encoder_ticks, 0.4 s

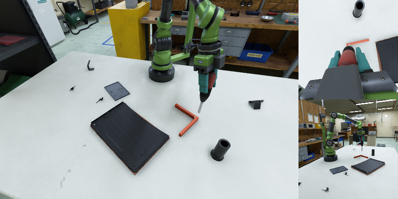R joints 14 8 2 104 -11 64 -45, 413 -68 215, 24 5 -97, 21 -98 0, 41. Camera 678 -441 542, -65 33 -69, 47 88 -2
2204,2141,2066,3233,1926,2775,1534,41

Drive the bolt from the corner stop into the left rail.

2212,2124,2067,3284,1949,2741,1500,31
